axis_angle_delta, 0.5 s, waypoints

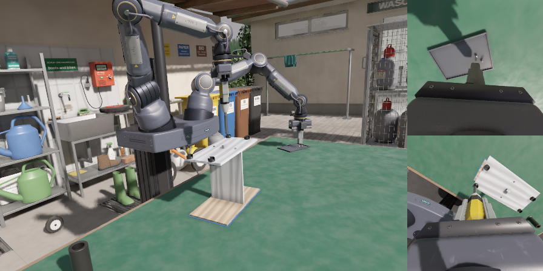R 390 -93 344, 0 1 -100, 65 -76 0, 33. L 463 520 38, 0 0 -100, 73 68 0, 0. Base. Camera 929 -908 436, -61 76 -23, 79 61 -7

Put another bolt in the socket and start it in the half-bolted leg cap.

right position: 0.0 -0.3 0.0; rotation: -0.95 0.26 0.20 0.1; gripper: 0.0
left position: 0.0 0.0 0.0; rotation: 0.11 -0.37 -0.92 0.7; gripper: 0.0
base: 0.0 0.1 0.0
